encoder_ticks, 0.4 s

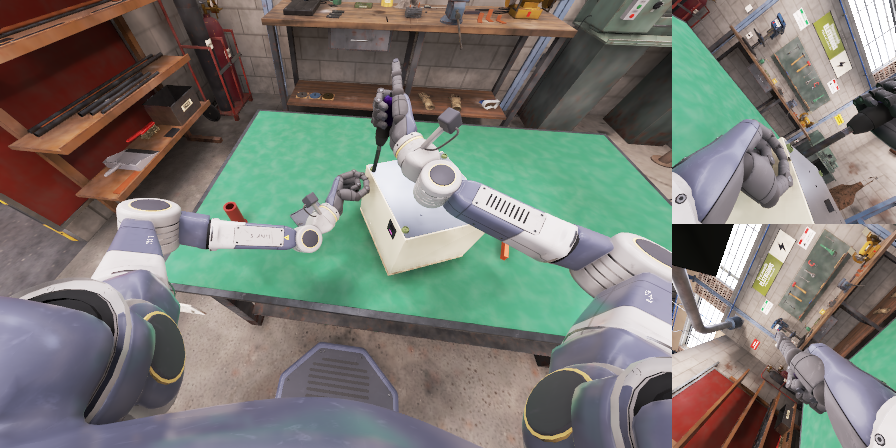R joints 39 74 -89 103 148 32 10, 586 17 1159, 35 92 16, 92 -37 14, 0, tips 65 95 80, 22 35 63, 6 31 58, -11 28 52, -28 41 70. L joints 35 66 -119 92 -61 -49 -137, 562 -26 952, 38 -92 10, -92 -39 0, 0, tips 18 -41 106, 19 -53 107, 7 -44 69, -10 -41 62, -21 -40 56. Torso joints 530. Base. Camera 106 9 1381, 57 7 -82, 13 -99 0
2488,2886,1041,3216,3736,2407,2163,0,65,95,80,22,35,63,6,31,58,-11,28,52,-28,41,70,2447,2793,697,3096,1356,1494,493,0,18,-41,106,19,-53,107,7,-44,69,-10,-41,62,-21,-40,56,530,0,0,2048

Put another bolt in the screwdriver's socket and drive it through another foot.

2489,2891,1039,3217,3741,2408,2161,0,65,96,79,22,36,61,6,33,58,-11,29,51,-28,41,68,2429,2789,706,3083,1363,1493,488,0,19,-43,105,20,-50,105,7,-43,66,-10,-42,60,-21,-41,53,530,0,0,2048
